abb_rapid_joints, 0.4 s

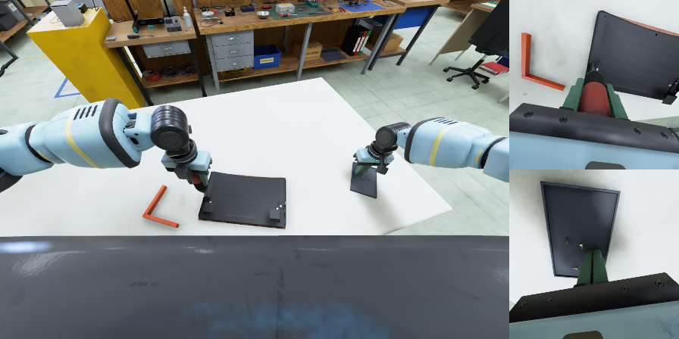R joints 101 49 -116 68 97 -58 21, 535 -434 777, 0 0 -100, 5 100 0, 2. L joints 100 43 -92 116 80 -86 67, 415 173 912, -2 0 -100, -11 -99 0, 36. Torso joints 459. Base. Head 0 56. Camera 151 0 1364, 56 0 -83, 0 -100 0
T_ROB_R: MoveAbsJ [100.9,49.2,-116.0,68.0,97.3,-57.5,20.8], vmax, fine, tool0;
T_ROB_R: g_MoveTo 1.6;
T_ROB_L: MoveAbsJ [99.6,43.2,-91.9,116.4,80.0,-85.7,67.5], vmax, fine, tool0;
T_ROB_L: g_MoveTo 36.1;
Set_torso [459.4];
Set_base [0.0,0.0,0.0];
Set_head [-0.1,56.0];

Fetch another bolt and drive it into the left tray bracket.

T_ROB_R: MoveAbsJ [106.5,51.6,-117.3,72.7,97.5,-61.0,22.4], vmax, fine, tool0;
T_ROB_R: g_MoveTo 0.0;
T_ROB_L: MoveAbsJ [99.2,43.3,-92.1,116.3,79.6,-85.3,67.3], vmax, fine, tool0;
T_ROB_L: g_MoveTo 0.2;
Set_base [-0.2,0.2,0.0];
